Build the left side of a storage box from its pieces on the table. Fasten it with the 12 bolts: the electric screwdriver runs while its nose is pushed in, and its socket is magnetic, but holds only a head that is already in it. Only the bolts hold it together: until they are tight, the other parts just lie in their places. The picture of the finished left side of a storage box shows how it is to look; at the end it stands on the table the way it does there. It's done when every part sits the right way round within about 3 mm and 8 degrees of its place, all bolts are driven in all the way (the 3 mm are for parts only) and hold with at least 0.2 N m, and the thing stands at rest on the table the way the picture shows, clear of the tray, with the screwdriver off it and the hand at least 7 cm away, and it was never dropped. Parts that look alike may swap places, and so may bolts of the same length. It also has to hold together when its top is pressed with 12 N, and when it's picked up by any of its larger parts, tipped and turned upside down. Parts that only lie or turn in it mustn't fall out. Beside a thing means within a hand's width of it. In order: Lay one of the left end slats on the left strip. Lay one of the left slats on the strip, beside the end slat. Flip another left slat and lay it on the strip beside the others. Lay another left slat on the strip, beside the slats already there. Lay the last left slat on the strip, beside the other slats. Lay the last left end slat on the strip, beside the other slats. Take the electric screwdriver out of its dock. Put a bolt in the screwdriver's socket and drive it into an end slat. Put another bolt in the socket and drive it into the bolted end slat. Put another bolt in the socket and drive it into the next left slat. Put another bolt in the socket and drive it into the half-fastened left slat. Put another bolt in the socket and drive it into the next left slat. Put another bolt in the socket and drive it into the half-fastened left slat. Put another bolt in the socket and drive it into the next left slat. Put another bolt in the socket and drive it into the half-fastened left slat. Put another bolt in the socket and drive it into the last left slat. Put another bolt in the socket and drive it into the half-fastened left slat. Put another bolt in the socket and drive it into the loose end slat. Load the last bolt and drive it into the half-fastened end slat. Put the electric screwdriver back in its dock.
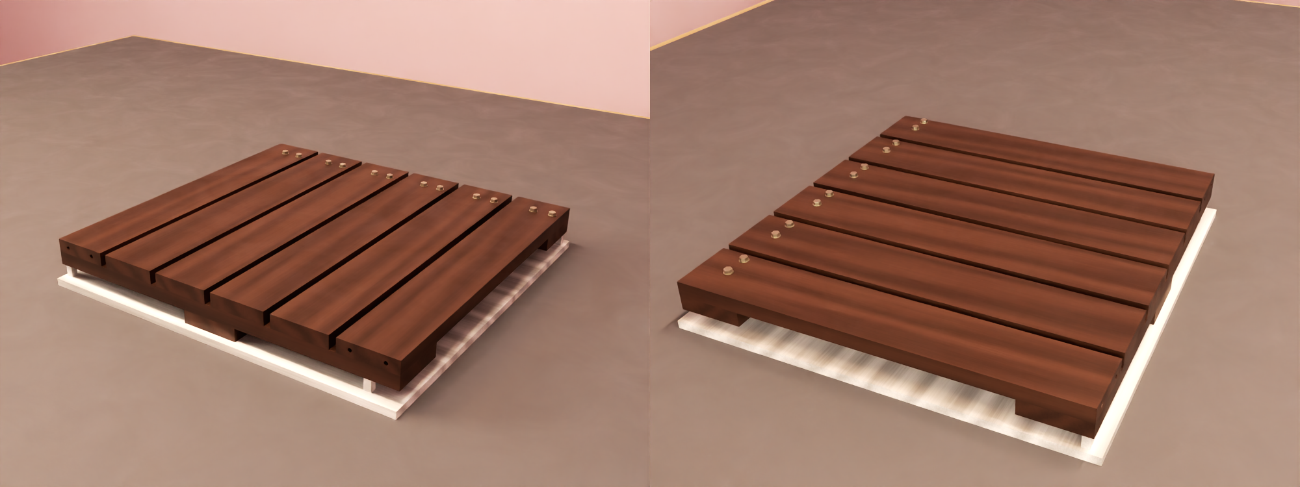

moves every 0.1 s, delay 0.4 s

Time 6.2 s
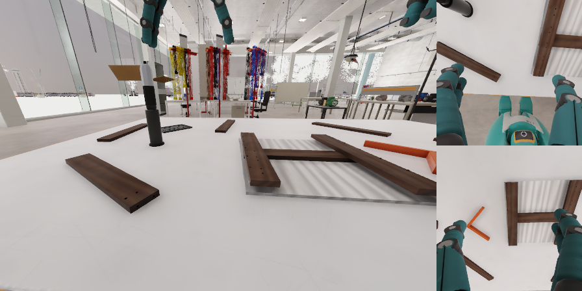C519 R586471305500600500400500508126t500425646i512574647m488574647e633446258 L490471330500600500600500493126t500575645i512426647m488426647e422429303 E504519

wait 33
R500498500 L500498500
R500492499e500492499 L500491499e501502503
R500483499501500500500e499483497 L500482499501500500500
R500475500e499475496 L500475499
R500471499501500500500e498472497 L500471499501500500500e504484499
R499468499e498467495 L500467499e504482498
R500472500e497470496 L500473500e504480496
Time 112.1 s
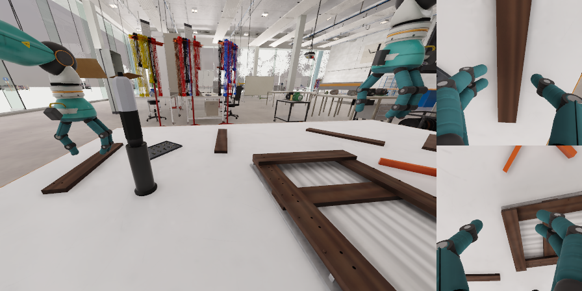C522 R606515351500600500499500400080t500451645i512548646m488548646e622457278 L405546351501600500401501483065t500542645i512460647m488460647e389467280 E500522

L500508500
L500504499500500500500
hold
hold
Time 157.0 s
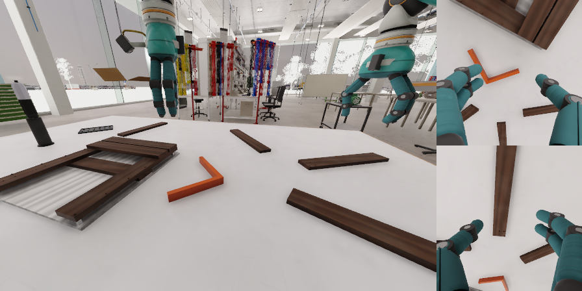C522 R598517347500600500543499410078t500452645i512547646m488547646e619457275 L472509338500600507494493600080t500549646i512452647m488452647e409450293 E500522

R473510498500451501500t500496500i500503500m500503500 L458482495506532507500e470491469
R474510498500450500500t500495500i500503500m500504500 L458482494507532508500
R475509498501450500500t500494500i500504500m500505500 L458481494507531508500
R474513497500451500500t500499500i500501500m500501500 L457485494506530510500
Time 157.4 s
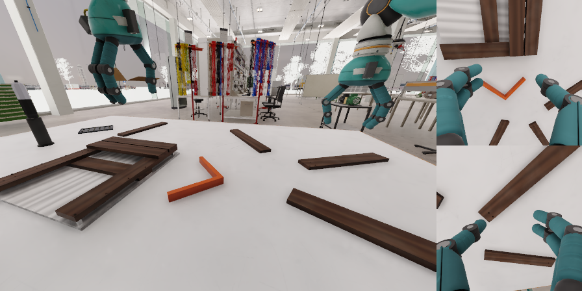C522 R587521346501600500593499462066t500458645i512542646m488541646e617460278 L453501336500598519541483590080t500549646i512452647m488452647e393447282 E500522

R474510498500451500500 L457482495507530510500
R473510498500450500500t500501500i500499500m500499500 L458482494507530511500
R473510498500451500500 L462484494506527511500
R474510498500451500500 L467487495505523510500
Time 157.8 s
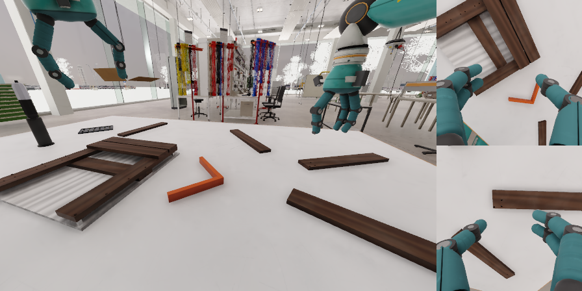C522 R575526345501600500594500535068t500457645i512542646m488542646e613462281 L435493334500596529579482559080t500549646i512452647m488452647e380444267 E500522

R477510498500456500500t500501500m500499500 L476490497504517507500
R479509499500462500500 L485493498502511504500
R485507499500472500500 L493496499501505503500
R491504499500482500500
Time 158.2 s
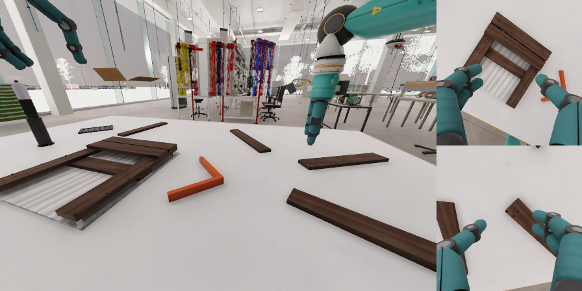C522 R564530344501600500545500589068t500457645i512542646m488542646e609465285 L417485332500592538598493519080t500549646i512452647m488452647e372443251 E500522

R496502500500491500500 L500500500500500500500
hold
R500500500
hold
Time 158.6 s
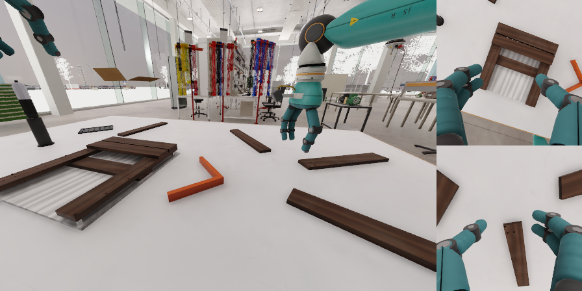C522 R555534344501600500490500600067t500457645i512542646m488542646e604468288 L409482331500591542600500501080t500549646i512452647m488452647e369442245 E500522

hold
hold
hold
hold
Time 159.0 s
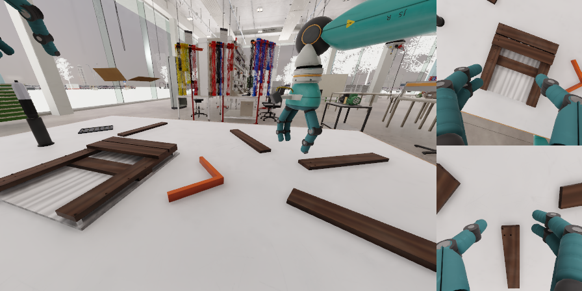C522 R553534343501600500482500598067t500457645i512542646m488542646e604468289 L409482331500591542600500501080t500549646i512452647m488452647e369442245 E500522

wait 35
R501500500500502500500
R504501501500508500500
R508501502500516500500
R513501503500526500500
R517501503500536500500
R520501503500544500500e508496495
R521501503500547500500
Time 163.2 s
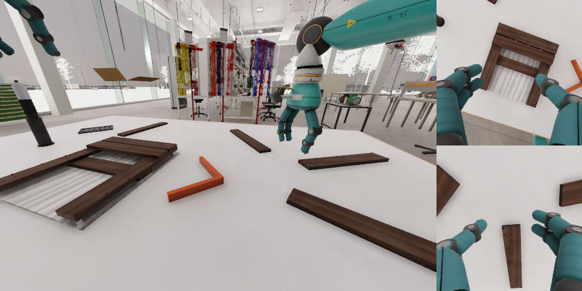C522 R554534344501600500488500599067t500457645i512542646m488542646e604468289 L409482331500591542600500501080t500549646i512452647m488452647e369442245 E500522

R522501504500549500500
R523502504500550500500t500502500i500498500m500498500
R522502504500549500500t500506499i500496500m500496500
R523502504500549500500t500501500i500499500m500499500
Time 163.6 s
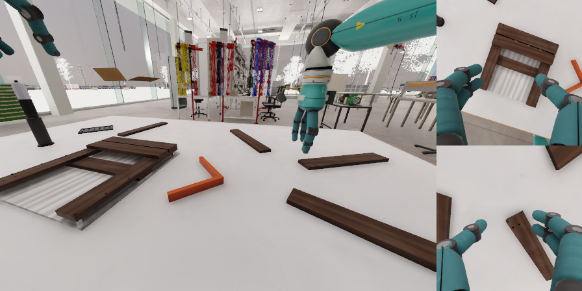C522 R561535345501600500537500593067t500457645i512542646m488542646e607468287 L409482331500591542600500501080t500549646i512452647m488452647e369442245 E500522

R522501503500549500500t500499500
R522501504500550499500
R522501504500549499500
R523502504500549499500e504497496
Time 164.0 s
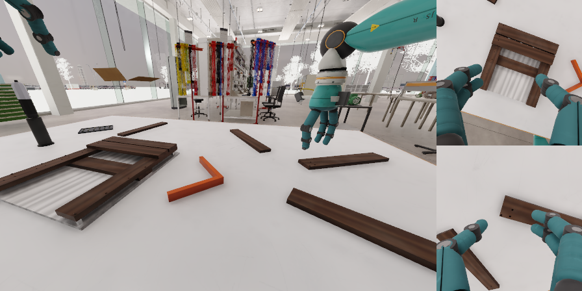C522 R571535347501600499590500543064t500460645i512540646m488540646e610467284 L409482331500591542600500501080t500549646i512452647m488452647e369442245 E500522

R522501503500549500500
R521501503500548500500
R521503504499547499500
R519504504500542499500
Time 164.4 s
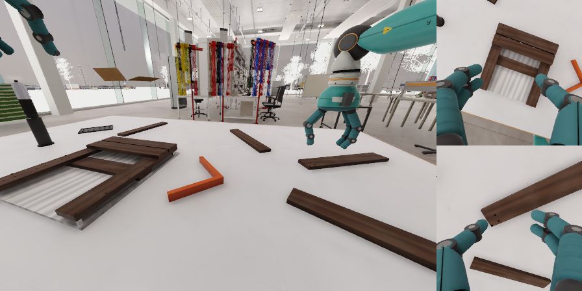C522 R581536348501600499596499471064t500459645i512540646m488540646e613468282 L409482331500591542600500501080t500549646i512452647m488452647e369442245 E500522

R514509503500533499500
R509514502500522499500
R504519501500511500500
R502521500500505500500
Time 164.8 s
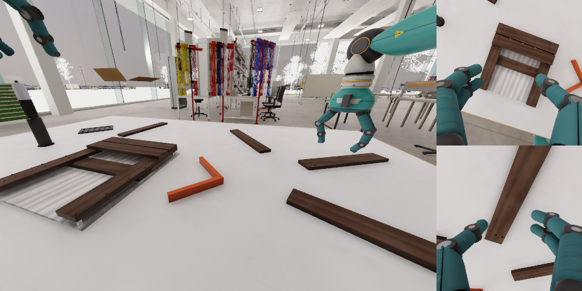C522 R590537350500600498552498415064t500459645i512540646m488540646e614468281 L409482331500591542600500501080t500549646i512452647m488452647e369442245 E500522

R501521500
R500519500
R500515500
R500509500
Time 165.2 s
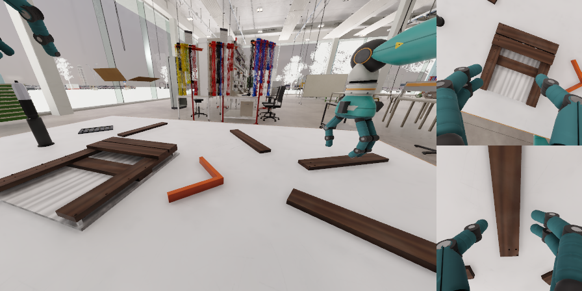C522 R595543351500600498519498402064t500459645i512540646m488540646e614470281 L409482331500591542600500501080t500549646i512452647m488452647e369442244 E500522

R500505500
R500503500
hold
L501500501
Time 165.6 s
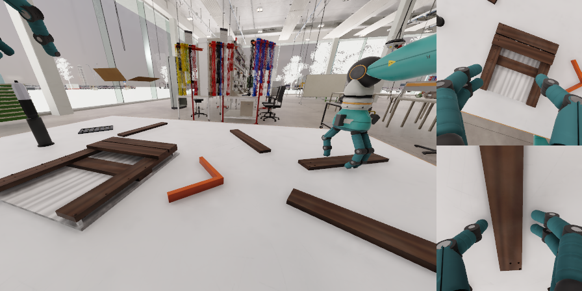C522 R595551351501600498518498402064t500459645i512540646m488540646e613474281 L409482331500591542600500501080t500549646i512452647m488452647e369442244 E500522

hold
Rt500499501
hold
Rt500498501
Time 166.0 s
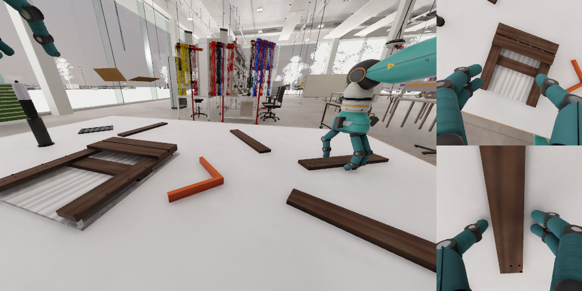C522 R595552351501600499518499402063t500460645i512540646m488540646e613475282 L409482331500591542600500501080t500549646i512452647m488452647e369442245 E500522

hold
Rt500499500i500499500m500499500
Rt500500501
R500503499500500500500t500501500
Rt500506499i500495500m500495500
Rt500514497i500489499m500489499
R500503500500499500500t500526494i500480497m500480497
Rt500532489i500473494m500474494
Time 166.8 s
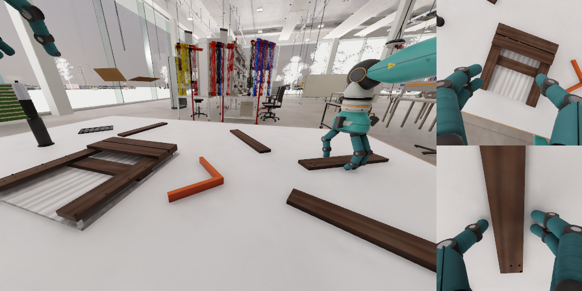C522 R595551351500600499518499402062t500460646i512540646m488540646e613475281 L409482331500591542600500501080t500549646i512452647m488452647e369442245 E500522

Rt500523492i500480495m500479495
Rt500520494i500481496m500480496
Rt500525491i500476494m500476494
Rt500527490m500475494
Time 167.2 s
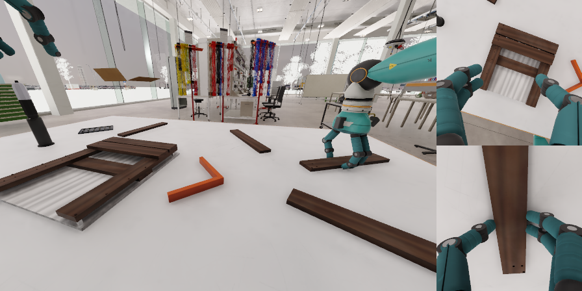C522 R595552351500600500518499402042t500473643i512531645m488532645e613475281 L409482331500591542600500501080t500549646i512452647m488452647e369442245 E500522

Rt500528489i500475493m500474493
hold
R499500501
R499496501
R500489501
R500481500
R500473499
R500467500
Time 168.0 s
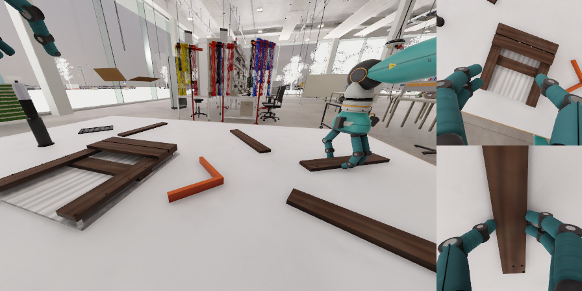C522 R595552351500600499518499402040t500473644i512530646m488531646e613475281 L409482331500591542600500501080t500549646i512452647m488452647e369442245 E500522

R499466500
R499470500
R499478500
R500485500
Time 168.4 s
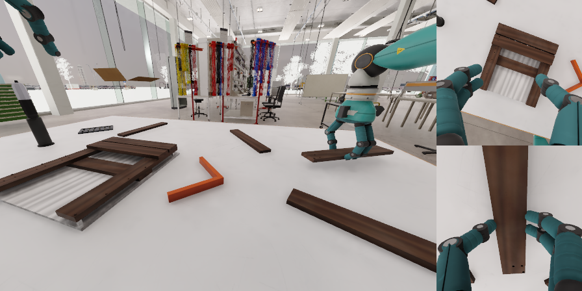C522 R595542350500600500518500402040t500473644i512530646m488531646e615471280 L409482331500591542600500501080t500549646i512452647m488452647e369442245 E500522

R500493500
R500497500
hold
hold
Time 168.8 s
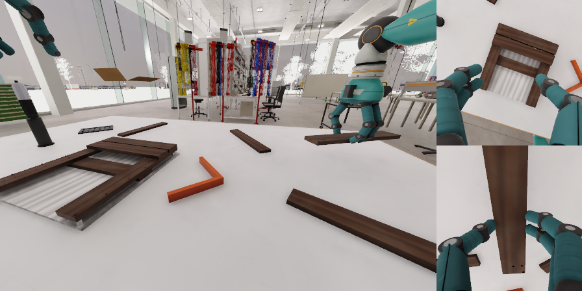C522 R594531351500600500518500402040t500473644i512530646m488530646e616466279 L409482331500591542600500501080t500549646i512452647m488452647e369442245 E500522

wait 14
R498499500500502501500
R495498499500505504500
R488495497499509508500
R479492494498514513500e505497496
R470490491496520518500
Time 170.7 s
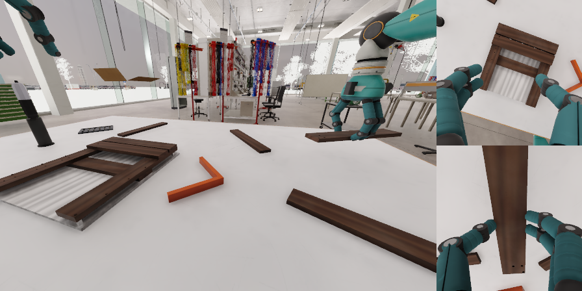C522 R594530350500600500518500402040t500473644i512530646m488530646e616465279 L409482331500591542600500501080t500549646i512452647m488452647e369442245 E500522

R462487489494525522500
R457485489492527525500
R457487488488526526500
R457488488486525526500 L501501500500501499500
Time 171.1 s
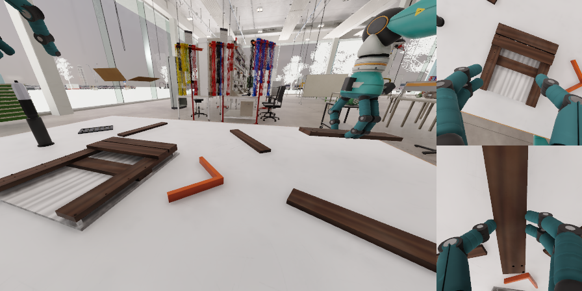C522 R589528349489599499505500400040t500473644i512530646m488530646e617464278 L409482331500591542600500501080t500549646i512452647m488452647e369442245 E500522

R457488488484524527500 L506502500500501496500
R458488488481522526500i500476493 L513504498500501492500t500498500m500501500
R457488488479520526500 L522508496499502486500t500495500i500503500m500504500
R455489488477518526500 L530511494499503481500t500492500i500505500m500506500
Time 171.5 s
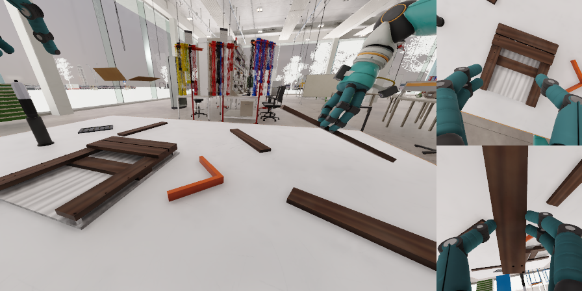C522 R570521344455589499469483406040t500473644i512530646m488530646e621466275 L409482331500591542600500501080t500549646i512452647m488452647e369442245 E500522

R455488488476516526500 L536513493499504477500t500491500i500507500m500507500
R455488488474514526500 L540513492498505474500t500503500i500499500m500498500
R455488489473511526500 L542513492497505473500e498501496
R457489489474508525500 L541514492497506473500i500497500m500496500
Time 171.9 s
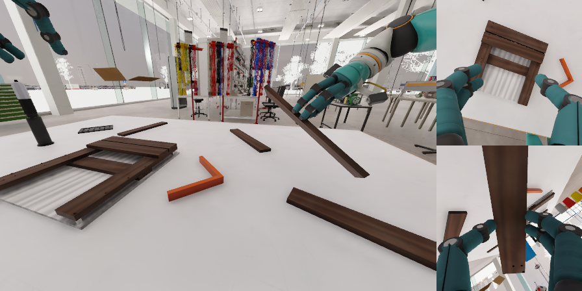C522 R551516339424565498455445430040t500473644i512530646m488530646e623471271 L415484330512590542599488499077t500547646i512452647m488453647e369442244 E500522

R462491490476506523500 L542514493496506473500
R472495491481504517500 L542516493495506474500t500500499m500500499
R484496495490501509500 L543515492495507474500t500499500m500501500
R491498498497500504500 L542515492495507474500
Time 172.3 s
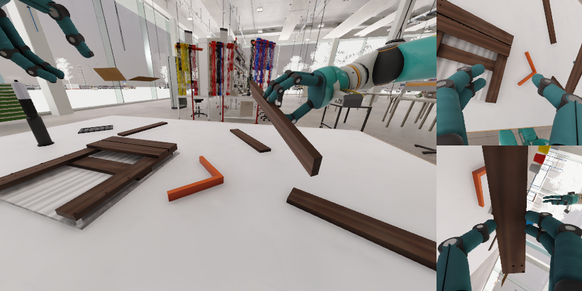C522 R530510334405531498471410467040t500473644i512530646m488530646e622481271 L433489327546581537588453493073t500545646i512455647m488455647e368444241 E500522

R489499499499500502500 L543515493494507474500i500501499e504526524
R485500499499500502500 L543515494493508475500i500500499m500501500
R481499499498500502500 L543515493493508475500t500495500i500503500m500504500
R480500499498500502500 L541516493494508476500t500491499i500506500m500507499
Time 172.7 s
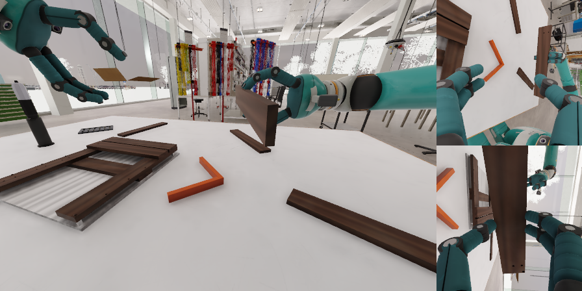C522 R518507330400506499494400495040t500473644i512530646m488530646e619491271 L452495323577559526563423490075t500547645i512454647m488454646e368449246 E500522

R481498499498500502500 L537514494495508478500t500500499i500501500m500500499
R485499499498501501500 L530511495495507483500t500503500m500498500e516541519
R490499499 L521507496496505488500
R494500500499500501500 L513503497498502493500
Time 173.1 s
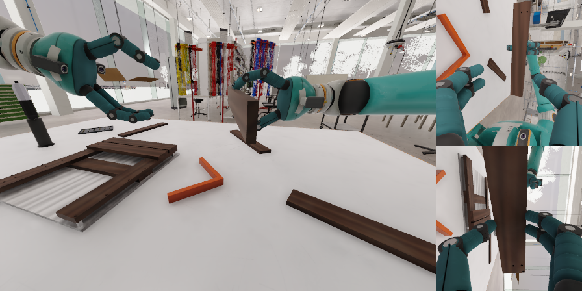C522 R510506329400503499497400497040t500473644i512530646m488530646e615493272 L470501319595528512529404494073t500545646i512455647m488456647e369464256 E500522

L506501498
R499500500500500500500
hold
hold
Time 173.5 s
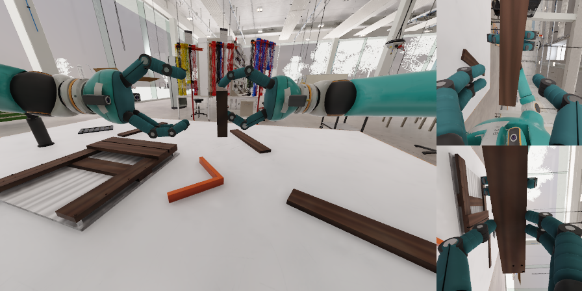C522 R505506330400501500499400500040t500473644i512530646m488530646e613495275 L485506317600502501502400500071t500544645i512457647m488457646e377482265 E500522

hold
hold
hold
hold
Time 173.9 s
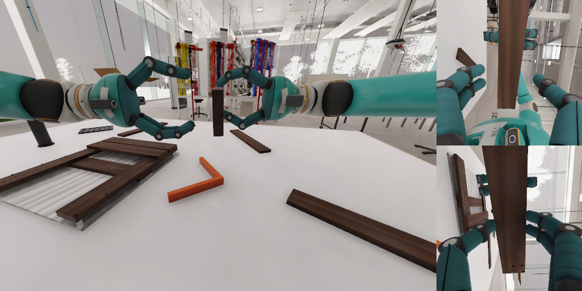C522 R504506330400500499500400500040t500473644i512530646m488530646e613495275 L486506317600500501500400500071t500545646i512456646m488456647e378484266 E500522

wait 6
L501500500
L503500500500501500500
L507500500501501500500
L512500500
L515499499501500500500
L517499499
L518500499501500499500
L516500500
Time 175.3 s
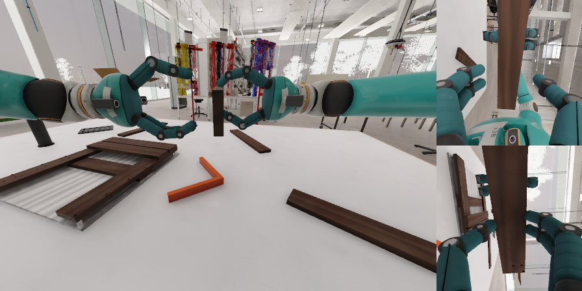C522 R504506330400500499500400500040t500473644i512530646m488530646e613495275 L488506317600500500500400500071t500545646i512456646m488456647e378485267 E500522

L513500501t500499500i500501500m500501500
L510500501t500493500i500505500m500505500
L506500500t500486498i500510499m500510499
L503500500t500482498i500514499m500514499
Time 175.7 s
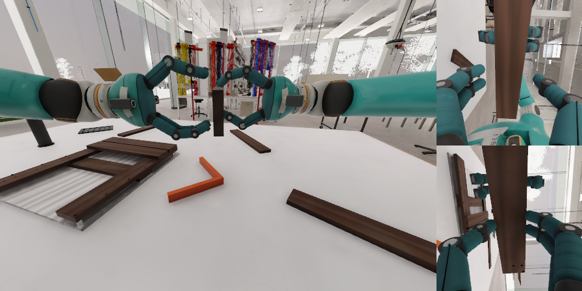C522 R504506330400500499500400500040t500473644i512530646m488530646e613495275 L495506317600499500499400499071t500545646i512456646m488456647e382487270 E500522

Lt500504500i500498500m500498500
hold
Lt500506501i500497501m500497501
hold
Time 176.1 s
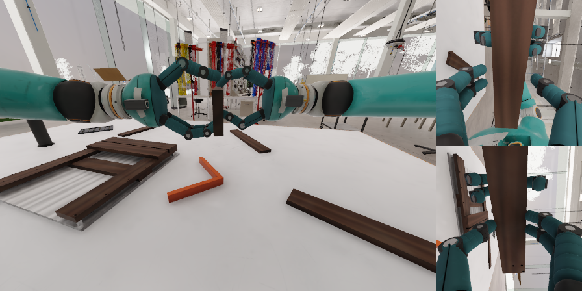C522 R504506330400500499500400500040t500473644i512530646m488530646e613495275 L499506317600499500499400498060t500538645i512461646m488461646e384489272 E500522

Lm500503500
L501501500
Lt500495500i500505500m500505500
L500500500i500505500m500505500
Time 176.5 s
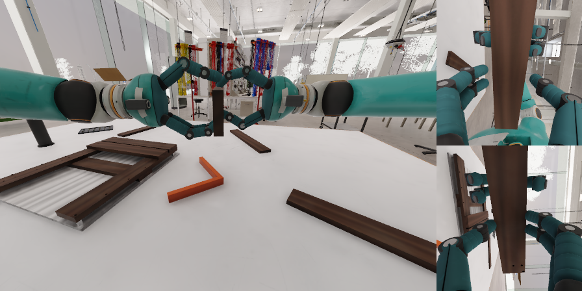C522 R504506330400500499500400500040t500473644i512530646m488530646e613495275 L500506317600499500499400498062t500540645i512461646m488461646e384489272 E500522

Lt500495500i500505500m500505500
Lt500498500i500502500m500502500
Lt500491499i500507499m500507499
Lt500485496i500512497m500512497
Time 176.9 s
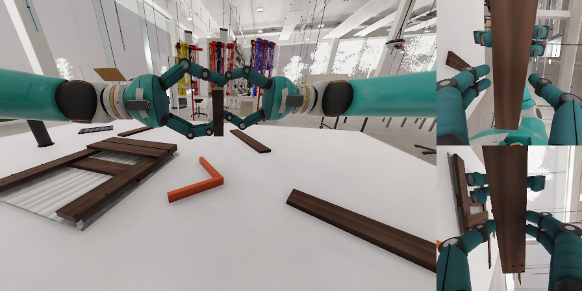C522 R504506330400500499500400500040t500473644i512530646m488530646e613495275 L500506317600499500499400498056t500537645i512464647m488464647e384489272 E500522

Lt500479494i500517496m500516496
Lt500470488i500524493m500524493
Lt500470488m500524493
Lt500469487i500526492m500525492
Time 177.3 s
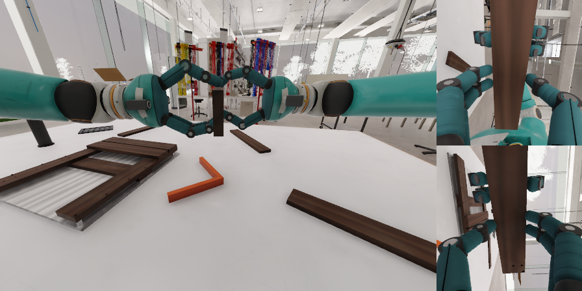C522 R504506330400500499500400500040t500473644i512530646m488530646e613495275 L500506317600499500499400498045t500532645i512469647m488469647e384489272 E500522

hold
hold
hold
Ri500476494
hold
hold
Ri500476493
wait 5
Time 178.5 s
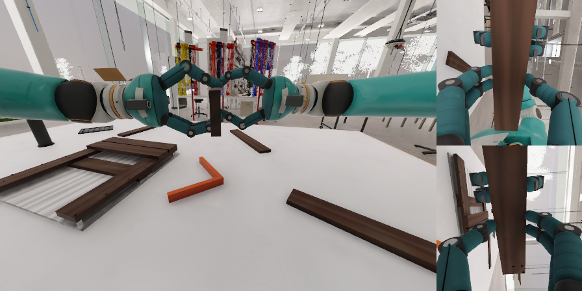C522 R504506330400500499500400500040t500473644i512530646m488530646e613495275 L500506317600499500499400498040t500529645i512471646m488471646e384489272 E500522

Rt500516495i500486497m500486497
Rt500502500i500499500m500499500
R502500500t500499500i500501500m500501500
R504500500t500498500i500503500m500502500
R509500500t500500499i500501500
R516500500t500499500i500501500m500501500
R522501500t500490501i500509500m500509500
R528501500t500487501i500510500m500510500
R530501500t500489501
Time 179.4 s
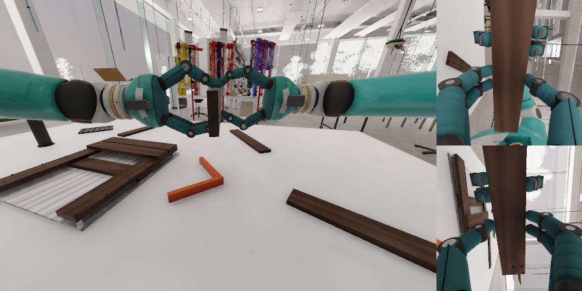C522 R505506330400500499500400500045t500470644i512532647m488532646e613495275 L500506317600499500499400498040t500529645i512471646m488471646e384489272 E500522

R527500500
R521500500i500502500
R515500500
R509500500t500499500
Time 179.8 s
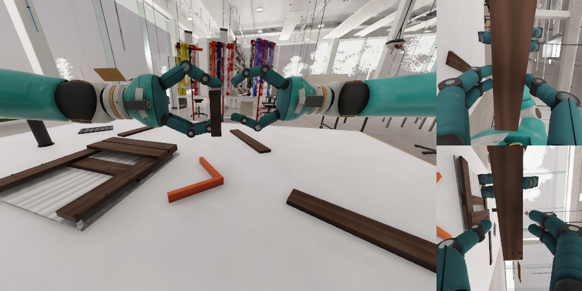C522 R514506330400500500500400500059t500462645i512539647m488539646e617494271 L500506317600499500499400498040t500529645i512471646m488471646e384489272 E500522

hold
R501500500
hold
hold
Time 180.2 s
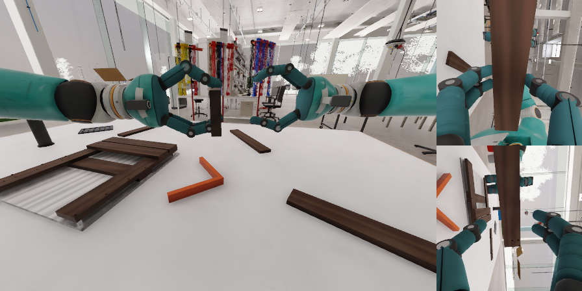C522 R524506330400500500500400500068t500457645i512542647m488542646e621492268 L500506317600499500499400498040t500529645i512471646m488471646e384489272 E500522

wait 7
R500500500501500500500 L499500500500500501500
R503498500505501498500 L495501501498500503500
R508496500512501495500 L490502503495500507500e494479502
R515493500522502490500 L481504506491499512500
R520491500531502486500 L472506509487498517500
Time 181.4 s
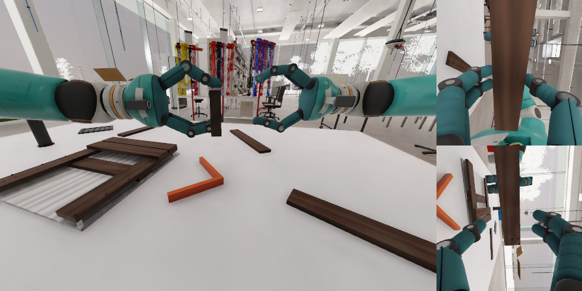C522 R525506330400500499500400500069t500456645i512543647m488542646e622492267 L500506317600499500499400498040t500529645i512471646m488471646e384489272 E500522

R526488500539501482500 L464507512485497522500
R529489499543499479500 L459510513483495525500
R531488499545495476500 L457510513482493526500i500526491e500449497
R531489499544492475500e513465482 L458510513482491526500
